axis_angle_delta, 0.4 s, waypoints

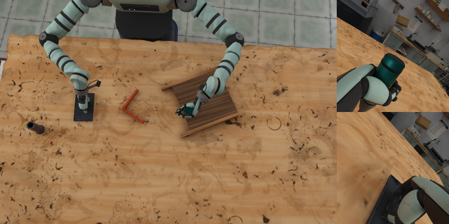R 656 -244 2, 0 1 -100, 100 -10 0, 0, tips 15 33 91, 16 44 92, 6 37 58. L 700 209 177, 10 -97 -22, -95 -16 28, 0, tips 15 -43 99, 20 -45 104, 4 -34 99. Base. Camera 1035 175 1466, -25 -1 -97, -5 100 1

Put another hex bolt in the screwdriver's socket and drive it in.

right position: 0.0 0.0 0.0; gripper: 0.0; thumb: 0.0 0.1 -0.1; index: 0.1 -0.2 -0.2; middle: 0.0 0.0 0.0
left position: -3.0 -0.4 0.0; rotation: 0.06 -1.00 -0.03 11.1; thumb: 0.9 -1.6 -1.0; index: -0.4 1.9 -0.9; middle: 0.0 0.1 0.0
